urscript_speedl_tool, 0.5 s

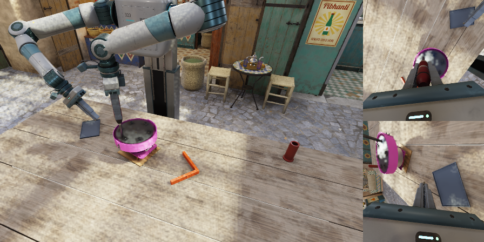R -437 613 860, 65 74 -17, -71 67 21, 3. L -242 451 659, 0 100 1, -27 -1 96, 30. Base. Camera 698, 1 59 81, 100 -2 0

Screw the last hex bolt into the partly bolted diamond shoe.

speedl(in_tool([0.070, -0.039, 0.025, 0.50, 0.27, -1.15]), a=5) # right
rq_move(244) # right
speedl(in_tool([0.000, 0.000, 0.000, 0.00, 0.00, 0.00]), a=5) # left
rq_move(216) # left
set_base([0.000, 0.000, 0.000])
